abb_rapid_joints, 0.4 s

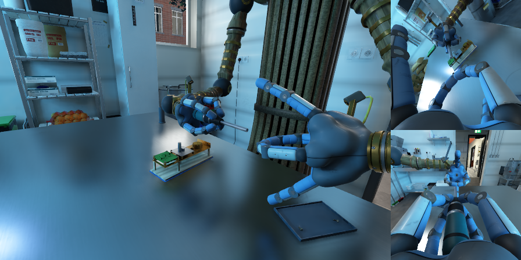R joints 25 8 -40 84 94 -74 45, 580 133 203, 2 100 -1, 71 -2 -71, 24, tips 0 -21 178, 20 1 178, -2 23 178, -23 -1 178. L joints 73 33 -67 72 104 -101 -7, 590 308 189, -1 -97 -26, -100 1 0, 0, tips 0 7 162, 134 0 167, 0 -8 162, -135 0 167. Torso joints 474. Base. Camera 945 519 345, -57 -76 -32, -80 60 1
T_ROB_R: MoveAbsJ [24.8,7.5,-40.1,84.0,94.2,-74.1,44.9], vmax, fine, tool0;
T_ROB_R: g_MoveTo 24.3;
T_ROB_R: Set_thumb [0.0,-21.3,178.1];
T_ROB_R: Set_index [20.3,1.0,177.6];
T_ROB_R: Set_middle [-1.8,22.6,177.7];
T_ROB_R: Set_ring [-23.1,-1.5,177.7];
T_ROB_L: MoveAbsJ [72.8,32.9,-66.7,71.9,103.8,-100.9,-6.7], vmax, fine, tool0;
T_ROB_L: g_MoveTo 0.0;
T_ROB_L: Set_thumb [0.0,7.2,162.0];
T_ROB_L: Set_index [134.0,0.0,167.1];
T_ROB_L: Set_middle [-0.2,-7.8,161.9];
T_ROB_L: Set_ring [-134.5,0.0,166.9];
Set_torso [474.1];
Set_base [0.0,0.0,0.0];

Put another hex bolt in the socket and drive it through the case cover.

T_ROB_R: MoveAbsJ [24.9,7.5,-40.1,84.3,94.0,-74.2,45.2], vmax, fine, tool0;
T_ROB_R: g_MoveTo 9.4;
T_ROB_R: Set_thumb [0.0,7.3,159.1];
T_ROB_R: Set_index [-17.7,0.0,148.6];
T_ROB_R: Set_middle [0.0,-16.4,147.7];
T_ROB_R: Set_ring [15.0,-0.7,149.6];
T_ROB_L: MoveAbsJ [74.7,36.8,-71.1,79.3,92.7,-96.8,-2.1], vmax, fine, tool0;
T_ROB_L: Set_thumb [0.0,6.2,162.0];
T_ROB_L: Set_index [134.7,0.0,166.3];
T_ROB_L: Set_middle [1.2,-7.3,161.7];
T_ROB_L: Set_ring [-135.0,0.0,166.3];
Set_base [0.0,-0.1,0.0];
